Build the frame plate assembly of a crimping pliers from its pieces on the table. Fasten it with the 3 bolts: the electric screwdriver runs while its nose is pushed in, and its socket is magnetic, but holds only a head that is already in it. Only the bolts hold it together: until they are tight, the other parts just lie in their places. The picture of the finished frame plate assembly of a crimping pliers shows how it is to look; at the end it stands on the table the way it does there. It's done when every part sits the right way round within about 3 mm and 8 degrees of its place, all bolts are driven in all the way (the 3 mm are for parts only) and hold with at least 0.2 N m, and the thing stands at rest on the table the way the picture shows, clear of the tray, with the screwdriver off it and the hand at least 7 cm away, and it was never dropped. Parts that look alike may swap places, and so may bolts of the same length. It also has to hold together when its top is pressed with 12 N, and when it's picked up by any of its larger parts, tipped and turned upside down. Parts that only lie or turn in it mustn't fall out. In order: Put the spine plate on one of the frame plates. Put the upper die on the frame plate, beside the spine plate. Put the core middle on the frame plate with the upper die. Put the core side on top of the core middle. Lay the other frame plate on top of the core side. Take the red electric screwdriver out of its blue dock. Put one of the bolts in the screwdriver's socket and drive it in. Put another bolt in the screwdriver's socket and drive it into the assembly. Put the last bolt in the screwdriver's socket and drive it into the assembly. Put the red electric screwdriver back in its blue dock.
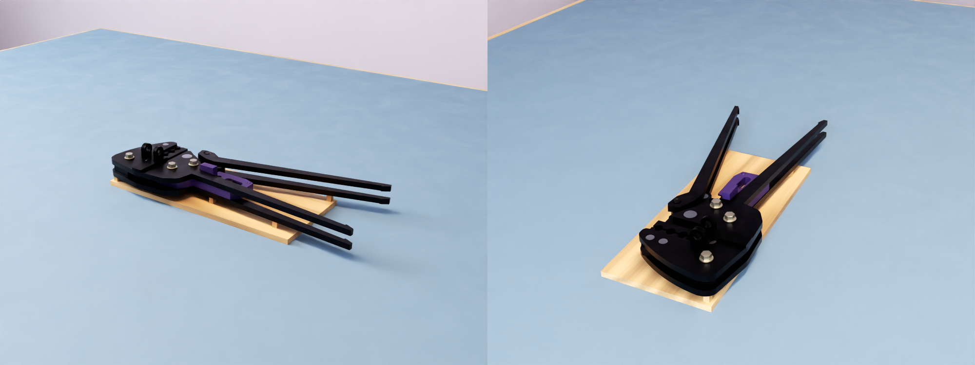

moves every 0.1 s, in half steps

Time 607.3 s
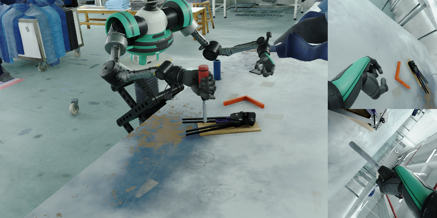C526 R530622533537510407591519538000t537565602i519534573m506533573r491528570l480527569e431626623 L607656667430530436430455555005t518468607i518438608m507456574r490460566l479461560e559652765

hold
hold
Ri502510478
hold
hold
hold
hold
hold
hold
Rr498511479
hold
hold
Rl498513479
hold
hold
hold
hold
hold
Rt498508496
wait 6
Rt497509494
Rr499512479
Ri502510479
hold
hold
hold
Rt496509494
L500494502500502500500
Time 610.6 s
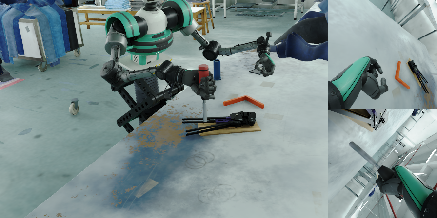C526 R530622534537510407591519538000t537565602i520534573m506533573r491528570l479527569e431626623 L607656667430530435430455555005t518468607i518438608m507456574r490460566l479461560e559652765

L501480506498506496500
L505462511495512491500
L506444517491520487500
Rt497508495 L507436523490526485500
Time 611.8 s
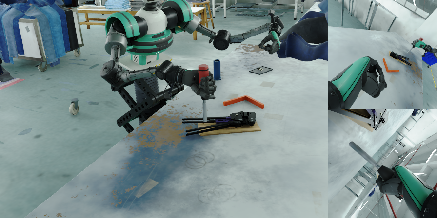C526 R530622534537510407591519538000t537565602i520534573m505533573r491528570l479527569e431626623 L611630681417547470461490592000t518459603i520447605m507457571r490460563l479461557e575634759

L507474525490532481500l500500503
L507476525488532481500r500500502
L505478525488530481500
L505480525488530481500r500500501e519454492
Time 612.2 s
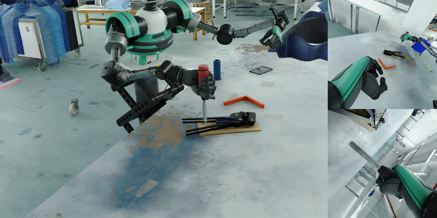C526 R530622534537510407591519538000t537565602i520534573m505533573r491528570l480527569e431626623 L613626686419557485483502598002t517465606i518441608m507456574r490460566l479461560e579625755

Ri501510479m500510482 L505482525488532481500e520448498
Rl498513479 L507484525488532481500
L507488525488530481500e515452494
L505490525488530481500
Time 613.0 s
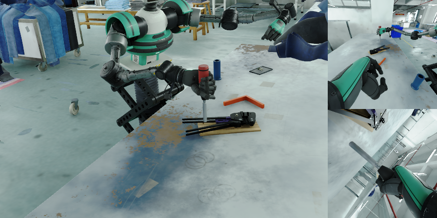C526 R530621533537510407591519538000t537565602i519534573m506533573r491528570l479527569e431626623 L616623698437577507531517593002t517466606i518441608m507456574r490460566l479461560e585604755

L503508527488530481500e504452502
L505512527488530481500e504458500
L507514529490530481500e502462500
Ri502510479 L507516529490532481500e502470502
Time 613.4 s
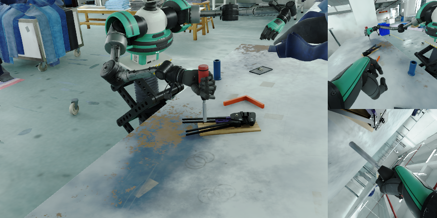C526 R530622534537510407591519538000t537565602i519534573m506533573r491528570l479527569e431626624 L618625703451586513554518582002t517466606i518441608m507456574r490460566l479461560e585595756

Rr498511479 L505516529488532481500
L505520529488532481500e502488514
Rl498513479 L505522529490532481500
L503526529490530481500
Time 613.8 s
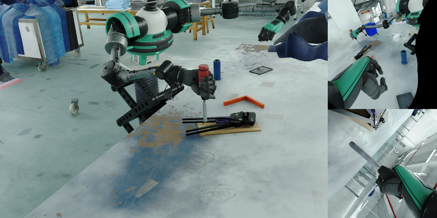C526 R530621534537510407591519538000t537565602i519534573m506533573r491528570l479527569e431626623 L620630709467593515574516566002t517466606i518441608m507456574r490460566l479461560e586592758

L501530528488530481500
L503532529488530481500
L505538529488532481500
L505544531488532481500
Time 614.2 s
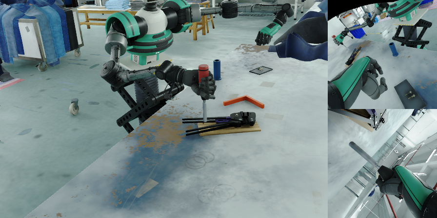C526 R530622534537510408591519538000t537565602i519534573m506533573r491528570l479527569e431626623 L621637715484598512588509546002t517466606i518441608m507456574r490460566l479461560e586593766

L505550531488530481500
L504558533490530481500
L503568530490530483500e498510536
L503574527490526485500
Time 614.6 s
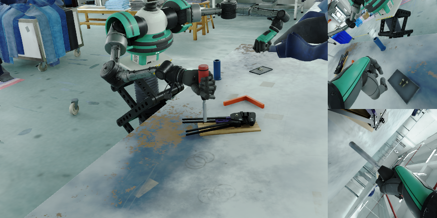C526 R530622534537510408591519538000t537565602i519534573m506533573r491528570l479527569e431626623 L623650721500600506597499524002t517466606i518441608m507456574r490460566l479461560e586595774

L502572518491518487500
Rt497508495 L501564510495512491500
L500552504
L500538502
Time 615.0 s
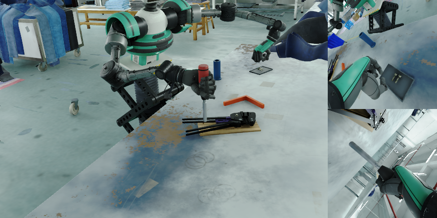C526 R530621534537510407591519538000t537565602i519534573m506533573r491528570l479527569e431627623 L623664724507600502599493515002t517466606i518441608m507456574r490460566l479461560e586599777

Rr499512479 L500520502
hold
hold
hold
hold
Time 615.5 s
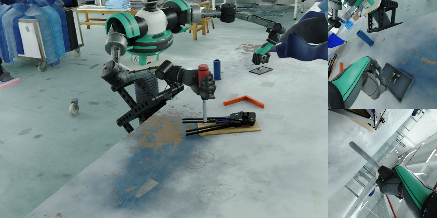C526 R530622534537510407591519538000t537565602i519534573m506533573r491528570l479527569e431627623 L623667724507600502599493515002t517466606i518441608m507456574r490460566l479461560e586600777

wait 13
Rl499514479
hold
hold
hold
hold
hold
hold
Rl498513479
hold
hold
Ri503510478m499510482
hold
hold
Rt497508495
hold
Rl498513479
Ri502510479
hold
hold
hold
Rm500510482
hold
hold
hold
hold
hold
hold
hold
hold
hold
Rr498511479
Ri501510478
hold
hold
hold
hold
hold
hold
hold
hold
hold
Ri502510479 L500504504t500501500i499499500
L501516512
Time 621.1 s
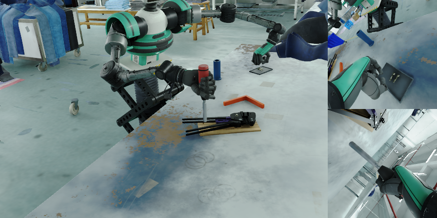C526 R530622534537510407591519538000t537565602i519534573m506533573r491528570l479527569e431627623 L623668724507600502599493515003t517466606i518440608m507456574r490460566l479461560e586600777

L502526518500502500500i500499500
L504530519
L502528514
L499522508500500498500
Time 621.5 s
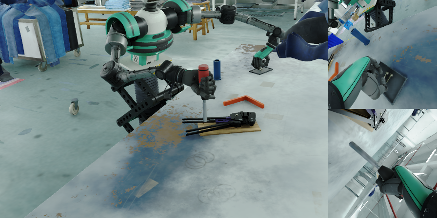C526 R530622534537510408591519538000t537565602i519534573m506533573r491528570l479527569e431627623 L624674727507600502599493514003t517466606i518440608m507456574r490460566l479461560e585602777

L500516504
L500514502
Rm499510482 L498510500e500496496
Rr499512479l499514478 L496502500
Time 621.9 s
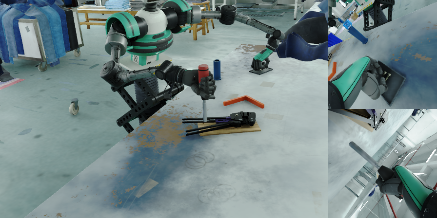C526 R530622534537510407591519538000t537565602i519534573m505533573r491528570l479527569e431627623 L624677727507600502599492514003t517466606i518440608m507456574r490460566l479461560e585603777

L494500497
L494500497
L494500497
L498498500
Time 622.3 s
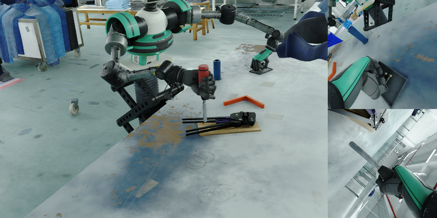C526 R530622534537510407591519538000t537565602i519534573m505533573r491528570l480527569e431627623 L623677727507600502599492514003t517466606i518440608m507456574r490460566l479461560e585602777

hold
hold
Rl498513479
Rm500510482
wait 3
L498500502
L498502502
L500504502i500501500
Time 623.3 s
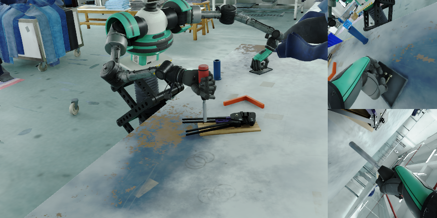C526 R530622534537510407591519538000t537565602i519534573m506533573r491528570l479527569e431627623 L622677727507600502599492514003t517466606i518440608m507456574r490460566l479461560e585603778

hold
Lt500497499i500503499m500500499r500500499l500500499
Rl498513479 Lt501494498i501505498m500500497r500500497l500500497
Lt501492497i501507497l501500497
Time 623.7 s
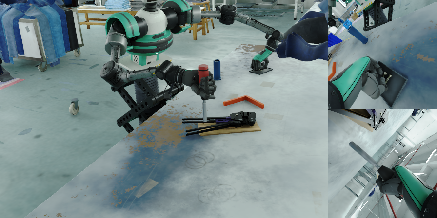C526 R530622534537510407591519538000t537565602i519534573m506533573r491528570l479527569e431627623 L623677727507600502599493514000t517464605i519442607m507456573r490460565l479461559e585603777

Li501506497m500500497r500500497
L500500500t501496498m500500497r500500497l501499497
L500502500t501496498i501504498m500500497r500500497
Lt500495498m500500497r500500497
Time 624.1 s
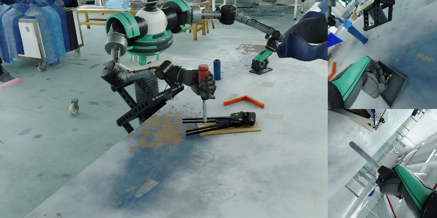C526 R530622534537510407591519538000t537565602i519534573m506533573r491528570l479527569e431627623 L623678727507600502599492514000t518461604i519445606m507456569r490460562l480461555e585603777

L498502502t500496499i501504499m500500497r500500497l500500498
L500504502t500497499i500503499m500500497l500500498
Lt500498500i500502500m500500497r500499497l500500498
L500502502t500499500i500501500m500499498r499499499l500499499
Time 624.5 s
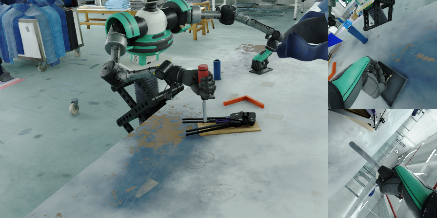C526 R530621534537510407591519538000t537565602i519534573m506533573r491528570l479527569e431627623 L623678727507600502599493514000t518461605i519445606m507456565r491460558l479460553e585603777

Lt500500501i500500501m500499500r499498500
Lt500501501i500499501m500500502r499499502l500500501
Lt500498499i500501499m500500503l500500502
Lt500498499i500501500r500500501
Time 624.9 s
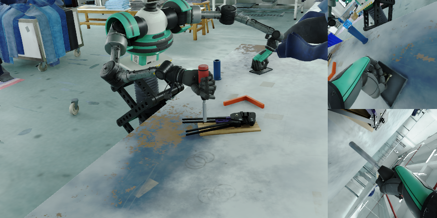C526 R530622534537510407591519538000t537565602i519534573m506533573r491528570l479527569e431627623 L623677727507600502599493514000t518461605i519445606m507456566r490458559l479460553e585603777

hold
Lt500497499i500502500
Li500503499
Lt500496499m500500499
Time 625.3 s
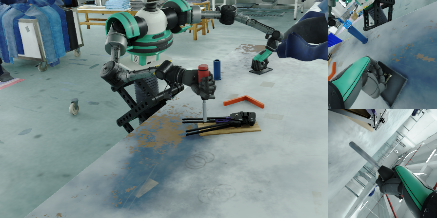C526 R530622534537510408591519538000t537565602i519534573m506533573r491528570l479527569e431627623 L623677727507600502599493514000t518461605i519445606m507456567r490458559l478459554e585603777

Lt500495498i500504499r500500499l500500499
Li501505498m500500498r500499498
L500490502t501494497l500499498
L500474502i501506498m500500498r500499498
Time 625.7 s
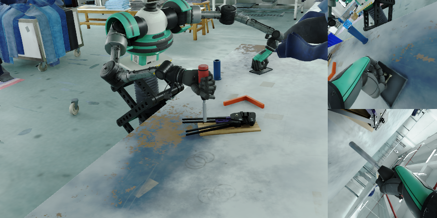C526 R530622534537510407591519538000t537565602i519534573m506533573r491528570l479527569e431627623 L623677727507600502599493514000t518461605i519446607m507456565r490458558l478459553e585603777

L500460500t500493497i501506497
L500458500m500499498l500500499
L500470502r500499499
hold
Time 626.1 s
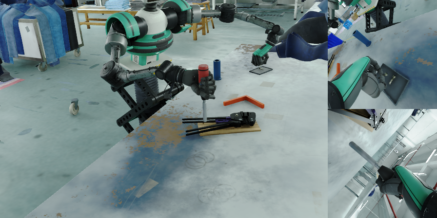C526 R530621534537510407591519538000t537565602i519534573m506533573r491528570l479527569e431627623 L623669727508600502599492514000t517460605i519446607m507455563r490457557l478459551e585600779

Lt501494497
hold
hold
hold
hold
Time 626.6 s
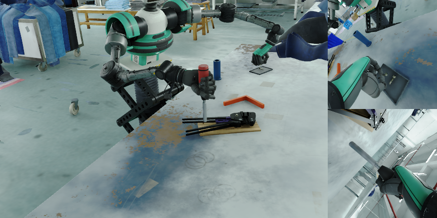C526 R530622534537510407591519538000t537565602i519534573m506533573r491528570l479527569e431627623 L623669727507600502599492514000t518460605i519446607m507455563r490457556l478459551e585600779

Rr498511478
hold
hold
Rl499514478
Li501507496
Rm499510482
hold
hold
hold
hold
Rl498513479
hold
Rm500510482
Rr499512479
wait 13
L500496496500498500500t501490495i502510493m500500501r500501500l501500500
L506494485502492500500t503484490i504516488
Rl498513479 L510490467506484501500
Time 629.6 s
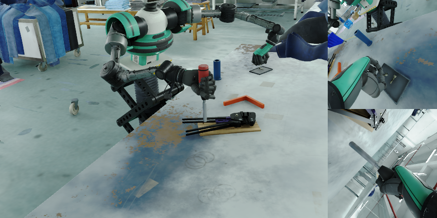C526 R530621534537510407591519538000t537565602i519534573m505533573r491528570l479527569e431627623 L623669725507600502598492516000t518460606i520446608m507455563r490457556l478459551e585600778

L514488451510476501500t503483489i503518487m500500499
L513486441512470503500r500499499
L509488441512466503500
L502490444512464503500i504517487
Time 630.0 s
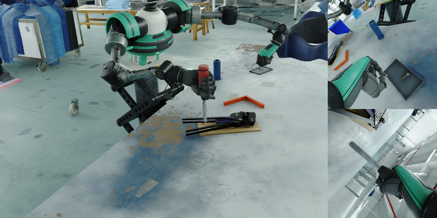C526 R530622533537510407591519538000t537565602i519534573m505533573r491528570l479527569e431627623 L626666714503599512593493536000t518460606i519446608m507455563r490457556l478459551e586601765

L496490445512464503500
L494492447511464505500
L490492450511464505500e495496459
L487492454511466505500
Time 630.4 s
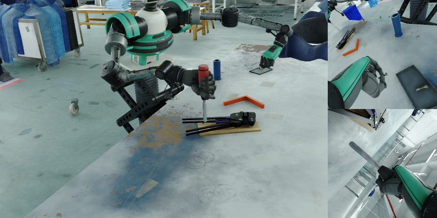C526 R530622534537510407591519538000t537565602i519534573m505533573r491528570l479527569e431627623 L624665703495598521581492559000t518460606i519446608m507455563r490457556l478459551e585602755

L485490456511466507500
L483494458509464509500
L483492458509464509500
L480490461509466511500
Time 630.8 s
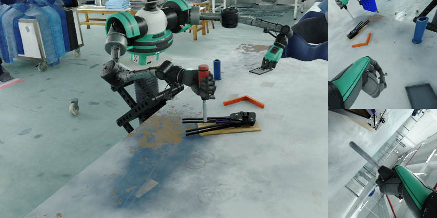C526 R530622534537510408591519538000t537565602i519534573m505533573r491528570l479527569e431626623 L620663694482595526563491577000t518460606i519446608m507455563r490457556l478459551e584602749

L478490461509466511500
L476492463511466511500
L476492463509466513500
L476492465508466515500
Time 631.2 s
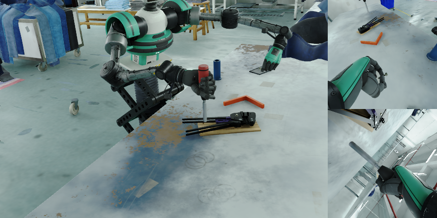C526 R530622534537510407591519538000t537565602i519534573m505533573r491528570l479527569e431626623 L615661686467591526543489590000t518460606i519446608m507455563r490457556l478459551e584603748

L476492467508466515500e505494513
R503494508502498500500 L473490469508466515500
R512488519506496499500 L473490473508466515500
R524474535508494497500 L473486473508466517500
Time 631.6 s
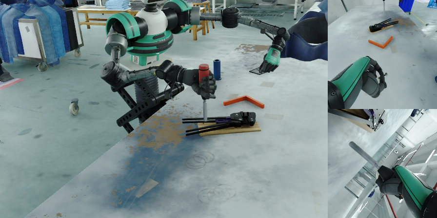C526 R531621535538511408590518539000t537565602i519534573m505533573r491528570l479527569e430627623 L609660678451585522521487597000t518460606i519446608m507455563r490457556l478459551e585602751

R536468556513490495500 L473488475508466519500
R544464572517486494500r498511479 L472488477508468519500
R549464578519484492500 L472488477508468519500
R553466579521482492500 L472488477506468519500
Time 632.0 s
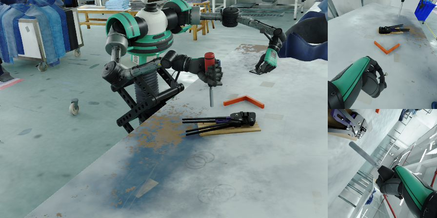C526 R540615549547518413587510549000t537565602i519534573m505533573r491528570l479527569e432627623 L603657672436576514499481598000t518460606i519446608m507455563r490457556l478459551e585602755

R557468581521482492500 L472488479506468521500
R557468581521482492500 L472488483507470523500
R559474581521482494500 L472488483507470523500i504517486
R559476581519482494500 L474488483507470523500
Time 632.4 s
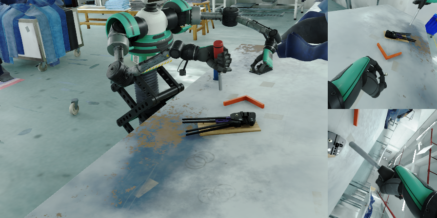C526 R552610564557526422581498559000t537565602i519534573m505533573r491528570l479527569e439627623 L597655668424565503483476595000t518460606i519446608m507455563r490457556l478459551e586602760

R561474583519482492500 L475488487505470523500
R561476585521482492500 L475490489505470523500
R561478585521482492500 L473490491507470525500
R560484587521482492500l499514478 L471490493507472525500e498512532
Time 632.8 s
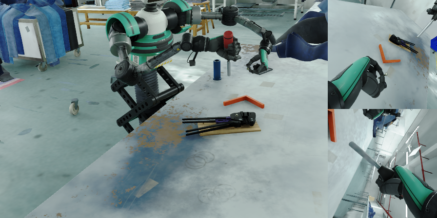C526 R565605582568533435572485568000t537565602i519534573m505533573r491528570l479527569e448628625 L591652664415552488467467588000t518460606i519446608m507455563r490457556l478459551e586602766

R560488587519482492500 L472490495505472525500
R558488587519482492500 L472492499505474525500
R557490583519484492500 L470494501505474525500
R552492576519486494500 L469496505505476525500t503483490
